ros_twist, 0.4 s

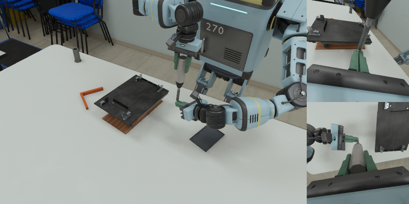R 461 1 348, 0 0 -100, 18 -98 0, 33. L 464 13 166, -23 -90 -38, -97 25 0, 2. Base. Camera 1107 371 826, -59 -46 -67, -63 77 3

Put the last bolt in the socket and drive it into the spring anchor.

right_twist: {linear: {x: 0.000, y: 0.000, z: 0.000}, angular: {x: 0.00, y: 0.00, z: 0.00}}
right_gripper: {position: 0.001}
left_twist: {linear: {x: -0.005, y: 0.002, z: -0.001}, angular: {x: 0.00, y: 0.00, z: 0.00}}
left_gripper: {position: 0.000}
cmd_vel: {linear: {x: 0.000, y: 0.000}, angular: {z: 0.000}}
